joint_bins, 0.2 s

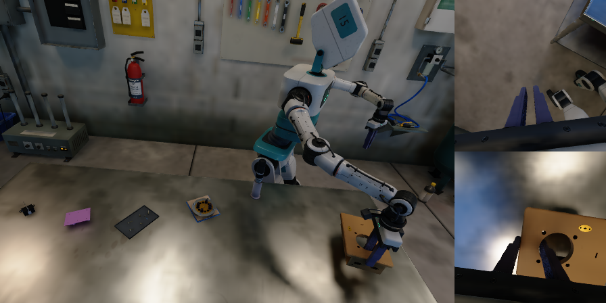R joints 71 58 -67 45 78 -87 -29, 509 -594 100, 1 -1 -100, -25 97 -1, 44. L joints 73 45 -76 110 79 -95 36, 432 189 127, 1 0 -100, -45 -89 0, 15. Torso joints 359. Base. Camera 279 -1338 855, -36 75 -56, 87 49 9

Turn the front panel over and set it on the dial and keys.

128 149 133 178 132 113 157 67 128 128 128 128 128 128 128 30 128 128 128 128
